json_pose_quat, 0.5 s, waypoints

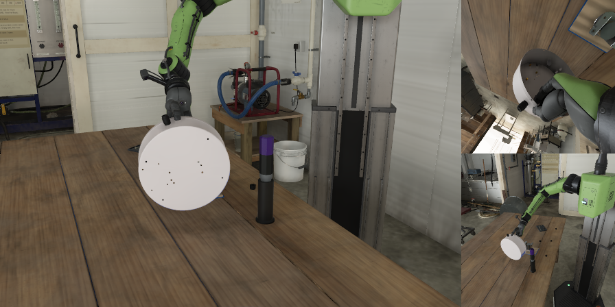R 418 -450 262, 93 35 11, 10 5 -99, 0, tips 17 44 122, 23 53 124, 6 53 122, -10 43 56. Base. Camera 1412 -174 508, -94 -15 -31, -15 99 -1
{"arm": {"position": [0.418, -0.450, 0.262], "rotation": [0.616, -0.547, 0.381, -0.420], "gripper": 0.000, "thumb": [0.017, 0.044, 0.122], "index": [0.023, 0.053, 0.124], "middle": [0.006, 0.053, 0.122], "ring": [-0.010, 0.043, 0.056]}, "base": [0.000, 0.000, 0.000]}

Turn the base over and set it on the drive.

{"arm": {"position": [0.418, -0.450, 0.263], "rotation": [0.617, -0.545, 0.380, -0.421], "thumb": [0.018, 0.066, 0.110], "index": [0.021, 0.044, 0.120], "middle": [0.005, 0.038, 0.113], "ring": [-0.010, 0.042, 0.056]}}
